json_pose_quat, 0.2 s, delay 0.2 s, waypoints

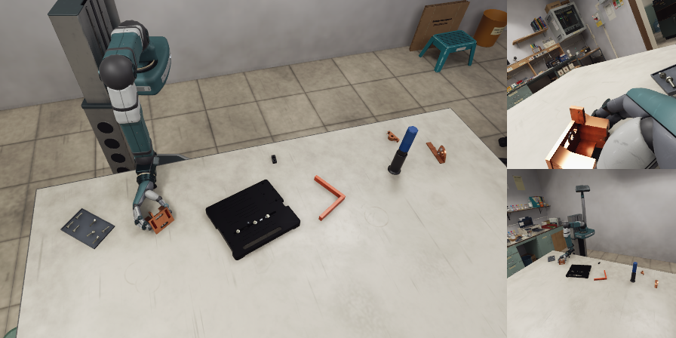R 178 -550 23, 69 -64 -35, -68 -74 1, 66, tips 15 6 125, 23 87 125, 6 87 125. Base. Camera 486 -1202 1047, 1 65 -76, 100 0 0
{"arm": {"position": [0.178, -0.550, 0.023], "rotation": [0.210, 0.766, -0.297, 0.530], "gripper": 0.066, "thumb": [0.015, 0.006, 0.125], "index": [0.023, 0.087, 0.125], "middle": [0.006, 0.087, 0.125]}, "base": [0.000, 0.000, 0.000]}

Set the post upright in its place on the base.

{"arm": {"position": [0.178, -0.550, 0.061], "rotation": [0.211, 0.766, -0.300, 0.529], "gripper": 0.051, "thumb": [0.018, 0.044, 0.118], "index": [0.022, 0.066, 0.123], "middle": [0.005, 0.068, 0.122]}, "base": [-0.001, 0.000, 0.000]}
